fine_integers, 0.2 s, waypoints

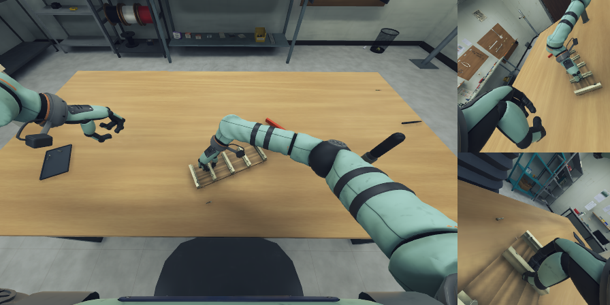R 442 77 23, -1 0 -100, -43 90 1, 4, tips 13 29 104, 17 46 104, 3 46 105. L 420 310 249, 0 0 -100, -82 57 0, 3, tips 15 -28 90, 16 -51 91, 5 -37 62. Base. Head 0 48. Camera 144 2 580, 55 0 -83, 0 -100 0
44211,7720,2260,6873,-30567,-86,422,1282,2910,10402,1706,4563,10404,308,4620,10505,42013,30951,24945,-14473,27842,-22,340,1508,-2780,9002,1551,-5085,9120,534,-3675,6223,0,0,0,5,8376

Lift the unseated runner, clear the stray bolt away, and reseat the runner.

44203,7737,1830,6736,-30668,98,0,1348,3829,10118,1686,4077,10213,341,4211,10315,42062,30966,24960,-14642,27787,-49,328,1514,-2783,9002,1550,-5082,9114,533,-3715,6161,-3,-24,-8,8,8376
